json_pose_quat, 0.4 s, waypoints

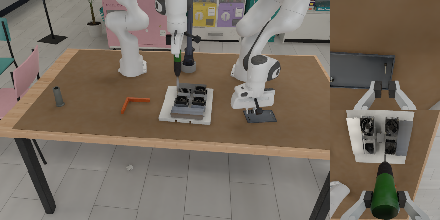R 433 -26 322, 0 2 -100, 100 0 0, 37. L 501 340 49, 0 0 -100, 22 -97 0, 11. Camera 1746 107 939, -80 -12 -59, -13 99 -3
{"right": {"position": [0.433, -0.026, 0.322], "rotation": [0.007, -0.708, -0.706, -0.004], "gripper": 0.037}, "left": {"position": [0.501, 0.340, 0.049], "rotation": [0.001, -0.994, -0.113, 0.000], "gripper": 0.011}}

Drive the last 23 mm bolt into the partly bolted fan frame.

{"right": {"position": [0.434, -0.027, 0.318], "gripper": 0.000}}
